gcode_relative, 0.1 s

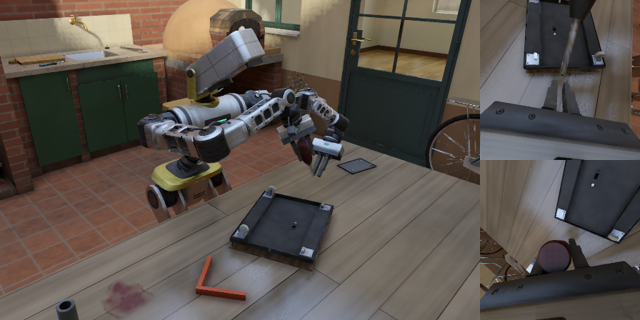R 405 130 228, 27 32 -91, -55 -72 -42, 35. L 382 238 114, 12 -68 -72, -99 -16 -1, 11. Base. Camera 1088 -811 748, -66 62 -43, 68 73 1

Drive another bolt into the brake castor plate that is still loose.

T1 G91 G1 X-6.3 Y-7.3 Z-0.1 A-2.0 B-0.5 C0.0 S24.8
T2 G91 G1 X-1.8 Y20.3 Z-3.2 A2.1 B-0.8 C-1.3 S10.6
